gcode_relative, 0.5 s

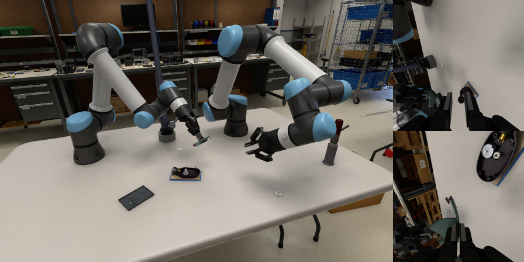R 345 94 164, 70 31 -64, -68 5 -73, 3. L 515 249 163, -73 -36 -57, 61 2 -79, 18. Camera 1144 -150 581, -87 25 -43, 30 95 -4

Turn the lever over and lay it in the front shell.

T1 G91 G1 X6.7 Y-15.4 Z-23.2 A-3.1 B17.6 C-8.0 S0.0
T2 G91 G1 X28.8 Y23.3 Z-25.6 A5.6 B-16.0 C-6.7 S18.0
